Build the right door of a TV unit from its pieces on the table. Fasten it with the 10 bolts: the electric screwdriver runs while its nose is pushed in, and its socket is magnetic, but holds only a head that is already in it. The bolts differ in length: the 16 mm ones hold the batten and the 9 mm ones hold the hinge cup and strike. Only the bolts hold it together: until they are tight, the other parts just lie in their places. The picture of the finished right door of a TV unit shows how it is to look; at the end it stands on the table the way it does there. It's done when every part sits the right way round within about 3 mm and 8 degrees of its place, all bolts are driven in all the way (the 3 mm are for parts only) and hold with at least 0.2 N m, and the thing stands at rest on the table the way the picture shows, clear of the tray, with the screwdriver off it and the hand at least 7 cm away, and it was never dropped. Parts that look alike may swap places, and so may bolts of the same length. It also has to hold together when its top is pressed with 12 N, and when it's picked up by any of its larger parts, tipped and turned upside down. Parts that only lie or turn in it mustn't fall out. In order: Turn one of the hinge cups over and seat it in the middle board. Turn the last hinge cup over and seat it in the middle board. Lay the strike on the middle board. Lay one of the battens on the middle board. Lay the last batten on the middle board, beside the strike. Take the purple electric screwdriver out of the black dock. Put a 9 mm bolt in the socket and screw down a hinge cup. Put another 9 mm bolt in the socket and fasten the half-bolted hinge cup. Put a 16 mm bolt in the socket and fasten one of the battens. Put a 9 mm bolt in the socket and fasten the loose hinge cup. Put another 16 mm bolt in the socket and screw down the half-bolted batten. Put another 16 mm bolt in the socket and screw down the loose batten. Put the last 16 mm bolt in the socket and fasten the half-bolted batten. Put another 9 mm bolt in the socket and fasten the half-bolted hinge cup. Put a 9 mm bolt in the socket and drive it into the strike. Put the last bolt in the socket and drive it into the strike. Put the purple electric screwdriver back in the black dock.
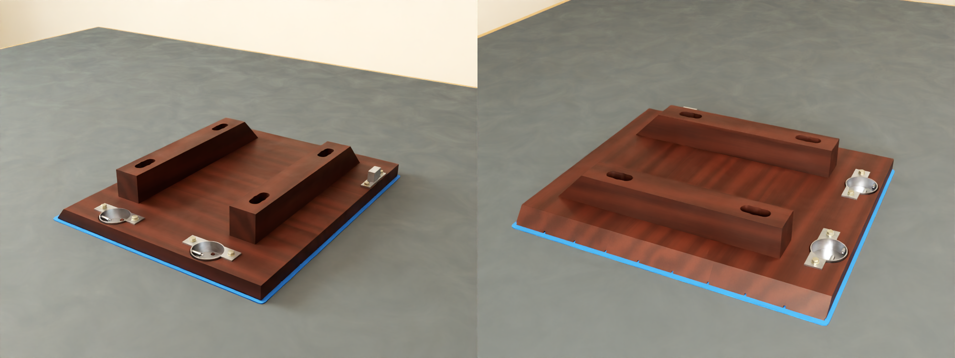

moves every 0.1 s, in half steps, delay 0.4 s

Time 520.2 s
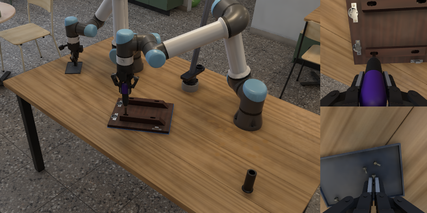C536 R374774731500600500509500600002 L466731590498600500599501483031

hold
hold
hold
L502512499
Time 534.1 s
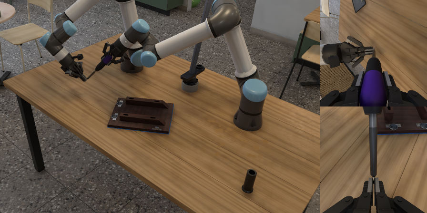C536 R403754653564576489483500401002 L435722648434574510571567479031

L498500501476528505500
L498500501482520504500
L498500501501500502500
L498500501515482500500
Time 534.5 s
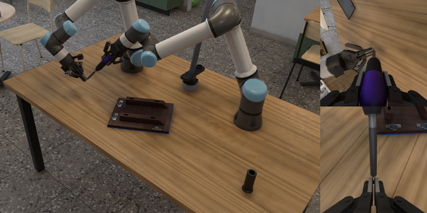C536 R404754653564576489483500401002 L436722648433574510562562452031

L498500501517480499500
L498500501513486500500
hold
L498500501503498501500
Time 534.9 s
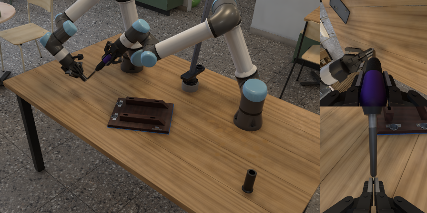C536 R404754653564576489483500401002 L436722648433574510558560445031

hold
hold
hold
hold
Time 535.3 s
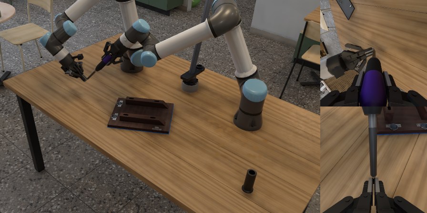C536 R404754653564576489483500401002 L436722648433574510563563454031

hold
L498500501498502501500
L498500501490512502500
L498500501480522505500
L499500498476528505500
L499500498476528505500
L500500500476528505500
L501498502476526505500
